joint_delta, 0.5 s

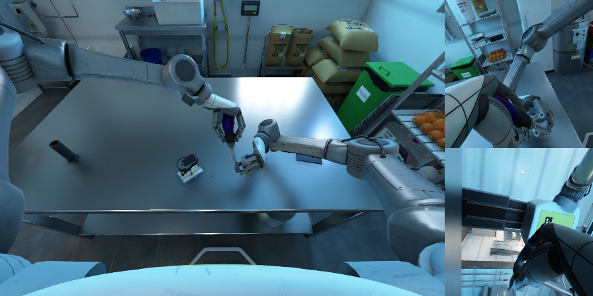R joints 52 38 -83 70 -24 99 -1, 437 -51 124, -39 88 -29, -88 -25 41, 0, tips 19 47 122, 20 56 124, 7 47 75, -11 44 67. L joints 90 51 -97 102 -47 36 153, 486 -23 252, -32 -10 -94, -24 97 -2, 20, tips 16 -33 133, 26 -70 135, 7 -68 134, -12 -46 60. Torso joints 722. Base. Head 0 52. Camera 132 0 653, 61 0 -79, 0 -100 0

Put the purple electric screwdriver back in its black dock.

R501501501502501499502501t501505498i501494497m500500500r500500500 L505500492502517495476485t493464483i496520492m499516492r500500500 T499 B500500500
